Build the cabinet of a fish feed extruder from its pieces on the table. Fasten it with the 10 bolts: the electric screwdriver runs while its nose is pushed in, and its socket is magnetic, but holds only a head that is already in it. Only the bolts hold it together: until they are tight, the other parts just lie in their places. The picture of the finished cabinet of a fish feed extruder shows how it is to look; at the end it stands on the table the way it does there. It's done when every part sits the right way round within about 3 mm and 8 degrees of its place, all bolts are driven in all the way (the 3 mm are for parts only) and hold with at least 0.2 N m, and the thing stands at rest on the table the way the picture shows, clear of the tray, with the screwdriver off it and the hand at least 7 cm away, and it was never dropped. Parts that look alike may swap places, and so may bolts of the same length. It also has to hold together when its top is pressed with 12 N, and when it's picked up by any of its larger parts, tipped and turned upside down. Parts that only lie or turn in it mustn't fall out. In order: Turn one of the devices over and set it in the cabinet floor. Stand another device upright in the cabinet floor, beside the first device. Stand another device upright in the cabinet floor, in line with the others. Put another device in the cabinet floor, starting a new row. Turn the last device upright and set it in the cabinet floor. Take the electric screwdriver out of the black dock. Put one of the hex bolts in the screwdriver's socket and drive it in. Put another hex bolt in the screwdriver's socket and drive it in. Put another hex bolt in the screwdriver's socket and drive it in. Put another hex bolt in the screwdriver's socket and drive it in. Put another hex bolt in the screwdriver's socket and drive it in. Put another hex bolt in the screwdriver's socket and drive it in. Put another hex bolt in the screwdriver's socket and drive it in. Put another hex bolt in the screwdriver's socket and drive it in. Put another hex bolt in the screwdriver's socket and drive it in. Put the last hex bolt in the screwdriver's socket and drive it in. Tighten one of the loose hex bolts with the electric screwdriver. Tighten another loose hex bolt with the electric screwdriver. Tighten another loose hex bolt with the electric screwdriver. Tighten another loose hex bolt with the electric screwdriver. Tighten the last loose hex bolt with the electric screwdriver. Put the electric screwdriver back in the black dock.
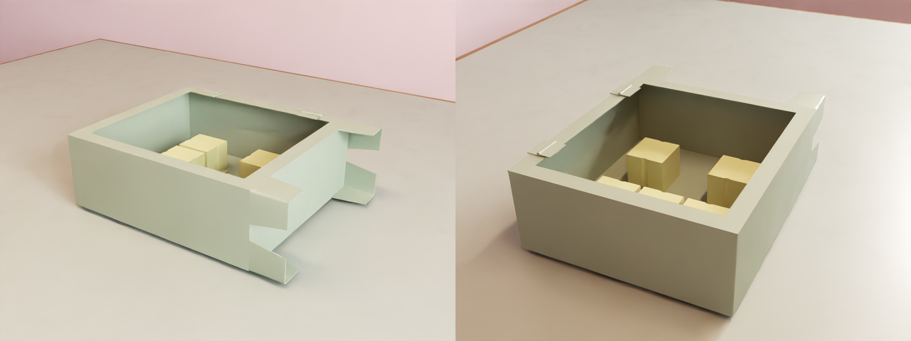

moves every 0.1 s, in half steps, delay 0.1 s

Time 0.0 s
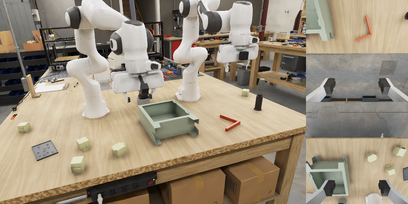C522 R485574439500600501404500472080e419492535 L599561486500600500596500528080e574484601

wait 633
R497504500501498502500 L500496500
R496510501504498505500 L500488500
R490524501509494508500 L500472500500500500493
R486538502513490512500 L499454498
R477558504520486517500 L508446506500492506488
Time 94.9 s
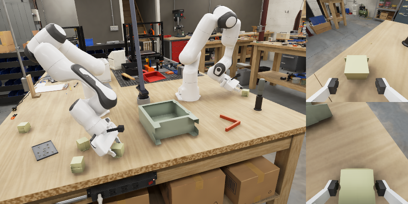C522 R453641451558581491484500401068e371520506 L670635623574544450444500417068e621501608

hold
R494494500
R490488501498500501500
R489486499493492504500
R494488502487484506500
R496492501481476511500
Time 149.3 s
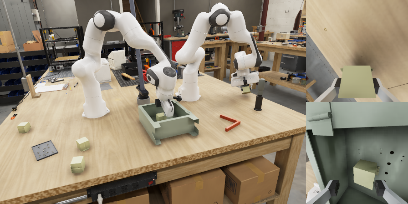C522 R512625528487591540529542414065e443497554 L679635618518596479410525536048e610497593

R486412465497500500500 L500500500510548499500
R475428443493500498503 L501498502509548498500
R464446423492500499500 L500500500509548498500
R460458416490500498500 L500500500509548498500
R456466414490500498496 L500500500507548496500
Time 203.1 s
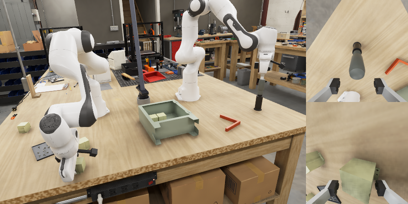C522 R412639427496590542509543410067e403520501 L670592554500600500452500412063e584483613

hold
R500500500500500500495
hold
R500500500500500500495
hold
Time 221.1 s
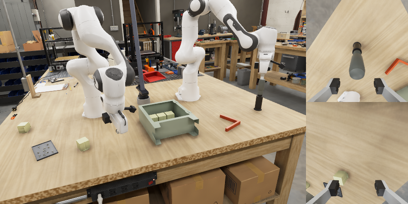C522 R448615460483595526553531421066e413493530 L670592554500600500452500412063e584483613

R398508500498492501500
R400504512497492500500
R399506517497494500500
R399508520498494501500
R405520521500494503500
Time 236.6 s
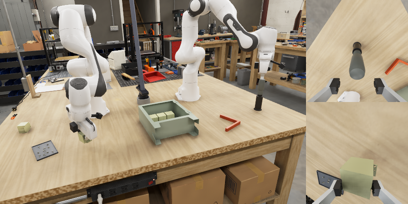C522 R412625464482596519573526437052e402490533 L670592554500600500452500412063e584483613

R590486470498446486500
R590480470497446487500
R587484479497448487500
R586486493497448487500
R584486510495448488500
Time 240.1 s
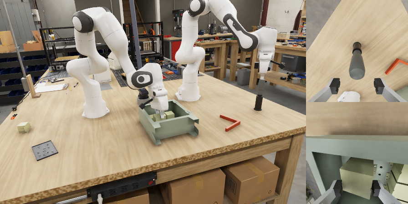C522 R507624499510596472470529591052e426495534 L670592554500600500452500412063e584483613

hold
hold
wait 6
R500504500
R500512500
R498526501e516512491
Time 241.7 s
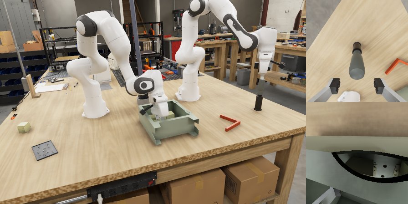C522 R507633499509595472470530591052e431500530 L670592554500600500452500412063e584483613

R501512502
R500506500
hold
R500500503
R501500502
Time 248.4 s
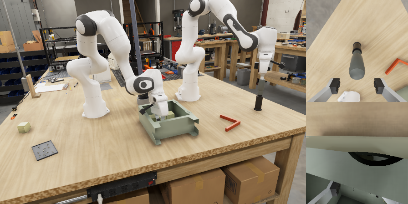C522 R507630499510595472470530591062e430499531 L670592554500600500452500412063e584483613

R497410497500504500500
R493404495502512499500
R484416490504524499500
R474450482506540498500
R466486476509552498500
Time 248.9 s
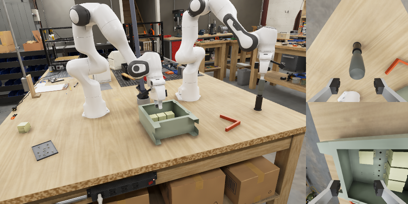C522 R504608497507596473482528594062e420488545 L670592554500600500452500412063e584483613

R464504470509556498500
R467506468506556498500
R467508470503556497500
R465506472502556499500
R465504472503554500500
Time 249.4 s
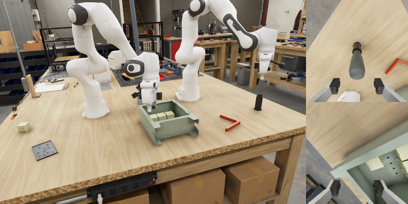C522 R495609490497597477533522592062e418487546 L670592554500600500452500412063e584483613

R467504470503554500500
R467506470500556500500
R468506472498556501504
R467506473497554503500
R467506473497554503500
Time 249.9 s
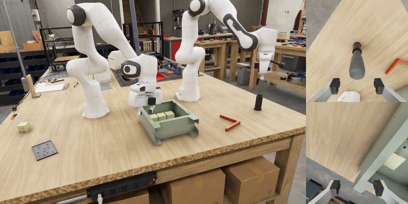C522 R486610482486598483574522563062e417488544 L670592554500600500452500412063e584483613

R465504472494554502500
R463504471494554502500
R454504471494554502500
R443504470496556501500
R430504470499556498500
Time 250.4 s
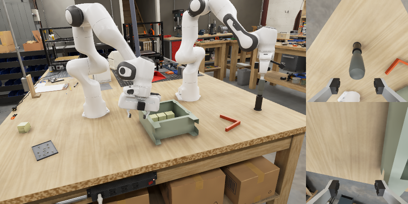C522 R476612474477596488595525517066e417489541 L670592554500600500452500412063e584483613

R417506471500554497503
R409508470502554496500
R406508467502554496500
R405506465500556497495
R405504465502556499500
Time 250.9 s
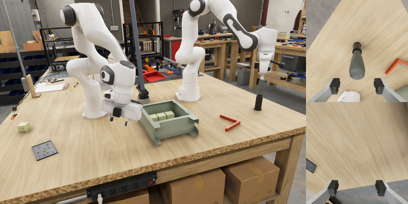C522 R453613466477597500592522468069e412488540 L670592554500600500452500412063e584483613

R403506467503556503500
R402508465503554503500
R406510464504554505500
R409506464502556506500
R409506464502554509500
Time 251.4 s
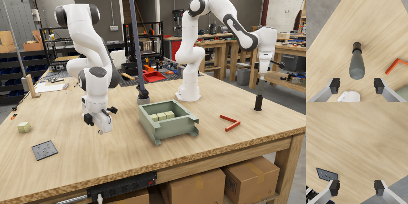C522 R428615457479597515563525427064e406489535 L670592554500600500452500412063e584483613

R406504464502554509504
R408504466503554510500
R409504470503554513500
R407506477502554512497
R403508491502554509500
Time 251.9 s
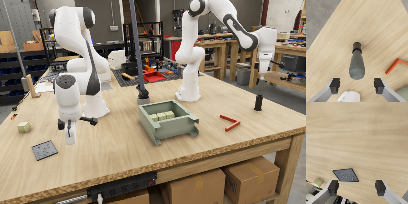C522 R403616448481594528517531406068e402493527 L670592554500600500452500412063e584483613

R401508513501554504500
R402508533500552503500
R400508543500552503500
R401508545501550502500
R400508543504550502500
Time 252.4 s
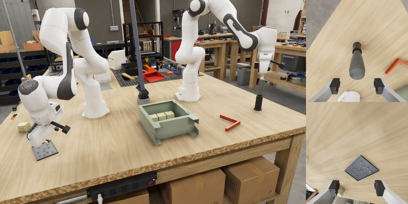C522 R377619454493593536469532411065e395494526 L670592554500600500452500412063e584483613

R403506540505550503500
R406506543508552504500
R406502543508550504504
R404504542510550502500
R403506538511550504500
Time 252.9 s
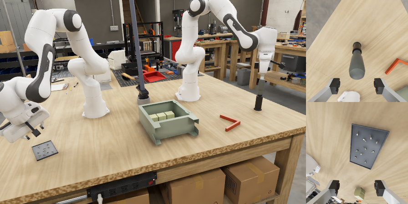C522 R351620466509591541431535437065e386494527 L670592554500600500452500412063e584483613

R402508539515550505500
R399506539515548505500
R397504543518548506500
R397502546518548506500
R405500546519548507500
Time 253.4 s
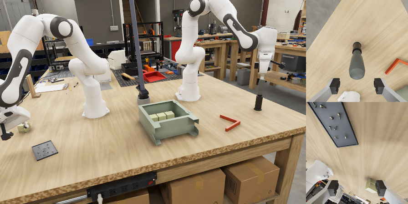C522 R325621476525586545409537480069e376500522 L670592554500600500452500412063e584483613

R416500550518550506503
R435502550515552505500
R449504551512554505495
R468506548511554504500
R475506548511554501500
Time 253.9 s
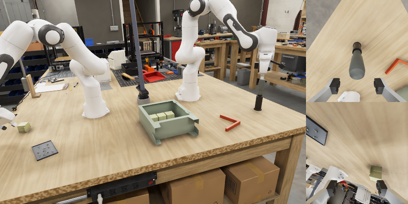C522 R306622489543581540410532530072e366507519 L670592554500600500452500412063e584483613

R475506548512552498500
R472506547514552498500
R475508550517552496500
R477510551519552492500
R476508549521550490500
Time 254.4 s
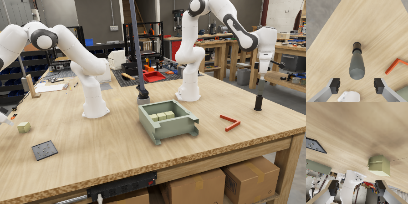C522 R300624502561575526437526573067e358510521 L670592554500600500452500412063e584483613

R475506548523550491504
R475504548525548489500e462534501
R473508549525546486500
R476516546527542485500
R485524544524538485500
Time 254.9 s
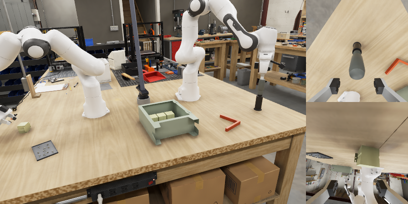C522 R293626515576564511478510597071e348518522 L670592554500600500452500412063e584483613

R499538530517524489500
R510544518508512494500
R514536507503504497503
R508520504 L500500500
hold
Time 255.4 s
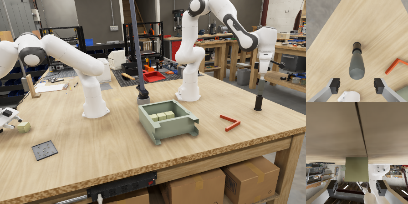C522 R293634521581558504494500600073e341527523 L670592554500600500452500412063e584483613

R503504500500500500495
hold
R500500500
R500498500500500500505
R500498500500500500514
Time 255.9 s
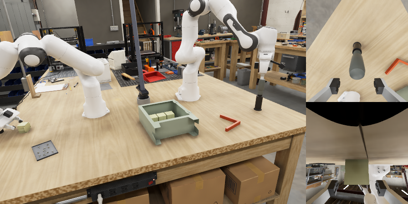C522 R294635521581558504494500600068e341527522 L670592554500600500452500412063e584483613

hold
hold
R500500500500498500488
hold
R500500500500500500500
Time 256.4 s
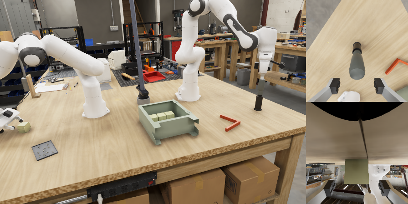C522 R294635521581558505494500600080e341527522 L670592554500600500452500412063e584483613

hold
hold
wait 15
R502502499
R504506499
R510510499
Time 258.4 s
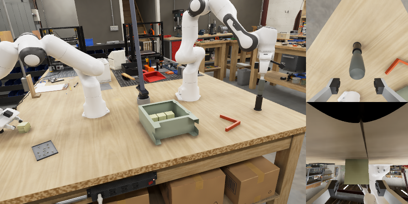C522 R294635521581558505494500600068e341527522 L670592554500600500452500412063e584483613

R518514500
R523516502
R524518503
R521516503
R516512500
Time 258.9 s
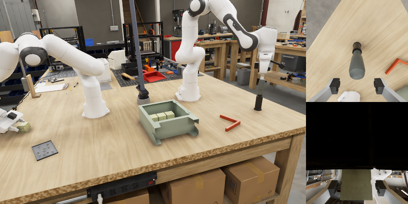C522 R299639521582558505494500600068e342527521 L670592554500600500452500412063e584483613

R510506499
hold
hold
hold
R500500500500500500460
R500500500500500500460
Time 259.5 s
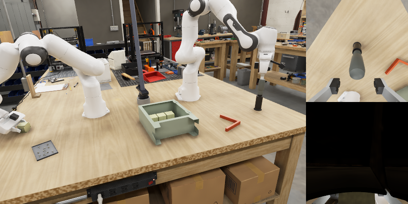C522 R301640521581558505494500600068e343526521 L670592554500600500452500412063e584483613

R500500500500500500460
R500500500500500500460
R500500500500500500490
R500500500500500500490
R500500500500500500490
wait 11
R500496500
R500488500
R500478500500500503500
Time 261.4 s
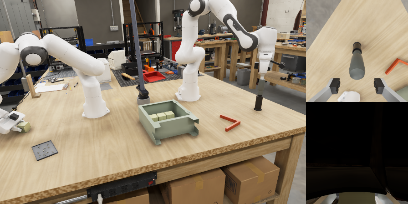C522 R301640521581558505494500600048e343526521 L670592554500600500452500412063e584483613

R501468502503500510500
R501470502508502519500
R500484500515504530500
R500498500518506537500
R499502498519508544500
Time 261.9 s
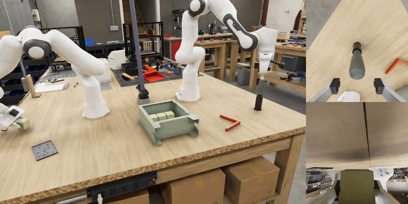C522 R301635521573568507497494600048e351517521 L670592554500600500452500412063e584483613

R500502500517508548500e571456487
R500500500517508548500
R500502500517510548500
R499502498516512550500
R499502498514510551500 L500500500
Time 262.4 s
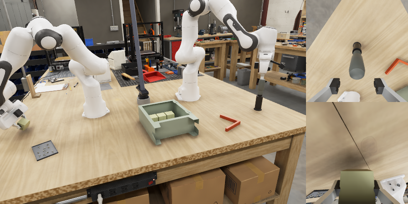C522 R301635521541590514512479597048e367507518 L670592554500600500452500412063e584483613

R499500498514510551500
R500502500513512549500
R500502500510512549500
R498502501509512550500
R499500498509512550500
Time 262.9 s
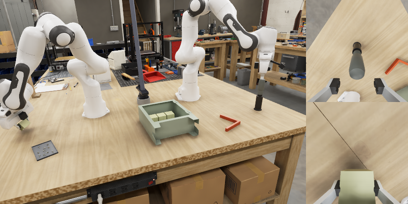C522 R301636521501598522533479592048e383504515 L670592554500600500452500412063e584483613

R499500498509512550500
R500500497506510550500
R502500499504508544500
R500502500503506537500
R498504501502506527500
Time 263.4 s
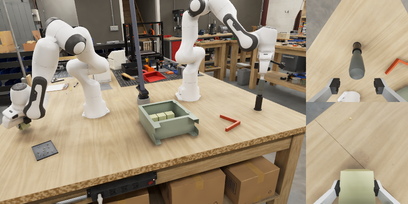C522 R301635521462588529549493587048e397514505 L670592554500600500452500412063e584483613

R500506500501504517500
R500504500
R500504500500500503500
hold
hold
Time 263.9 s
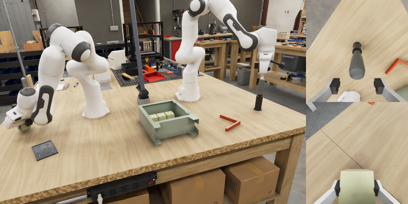C522 R301636521451582531553500585048e402520500 L670592554500600500452500412063e584483613

hold
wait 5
R498504501
R498510501
R498514501
R499516498
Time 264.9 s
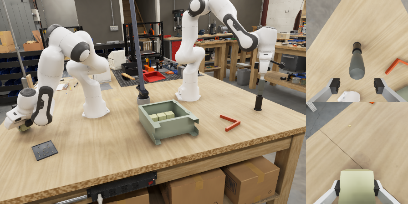C522 R301638521451582530553500585048e400521500 L670592554500600500452500412063e584483613

R498514501
R500510500
R500506500
R502504499
hold
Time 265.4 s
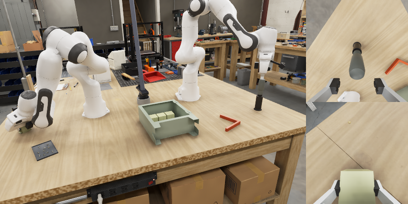C522 R301641521451582530553500585048e397522499 L670592554500600500452500412063e584483613

hold
R500502500
R498504501500500500520
hold
hold
hold
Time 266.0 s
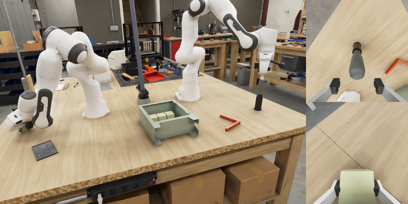C522 R301641521451582530552500585057e397522499 L670592554500600500452500412063e584483613

hold
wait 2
R503494497
R506486495
R510480494498500491500
R510480497497502481500
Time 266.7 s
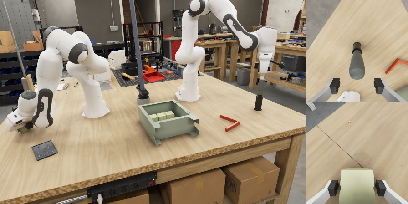C522 R301640521451582530552500585068e399522499 L670592554500600500452500412063e584483613

R506480498497504471500
R503482495496504464500
R502480496493506458500
R502480496492506454500
R502478496494508456500e466466531
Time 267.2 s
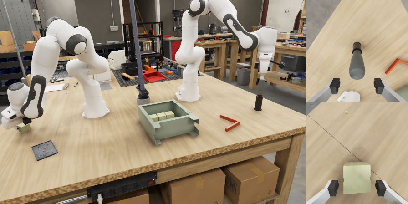C522 R303635520475593528553489584068e397511507 L670592554500600500452500412063e584483613

R502478496493506458500
R500482497494504465500
R497486500495504473500
R500492497497504481500
R500494500498502488500
